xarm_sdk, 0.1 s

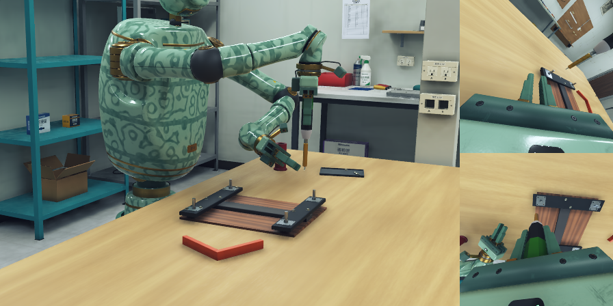R 581 -119 245, -1 1 -100, 34 -94 -1, 30. L 500 12 84, 87 -40 -27, -23 -83 50, 13. Base. Camera 1163 -1779 502, -43 88 -20, 90 44 2
right.set_servo_cartesian([580.6, -118.9, 245.3, -179.6, 0.2, 20.1])
right.set_gripper_position(229)
left.set_servo_cartesian([499.8, 12.4, 84.5, 118.4, -55.1, 41.3])
left.set_gripper_position(100)
base.move(0.0, 0.0, 0.0)

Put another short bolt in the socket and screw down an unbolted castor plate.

right.set_servo_cartesian([596.3, -141.8, 231.9, -180.0, 0.1, 20.1])
right.set_gripper_position(4)
left.set_servo_cartesian([505.6, 42.5, 82.8, 116.2, -32.7, 50.6])
